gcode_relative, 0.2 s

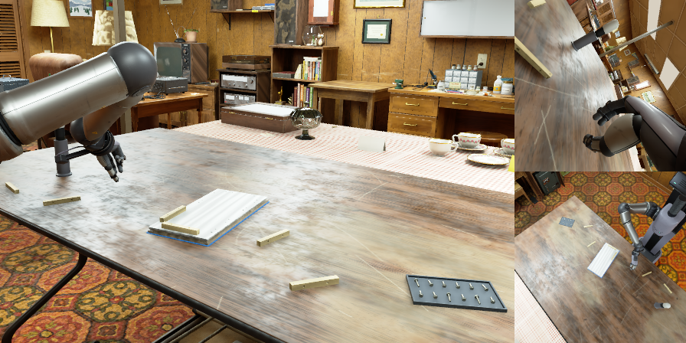R 495 55 88, 37 -1 -93, 65 72 26, 26, tips 13 20 104, 20 58 105, 5 59 105, -8 34 55. Base. Camera -221 -957 438, 76 59 -27, 62 -79 1

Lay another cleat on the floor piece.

G91 G1 X1.2 Y41.7 Z-7.3 A-0.1 B-2.8 C4.7 S26.0
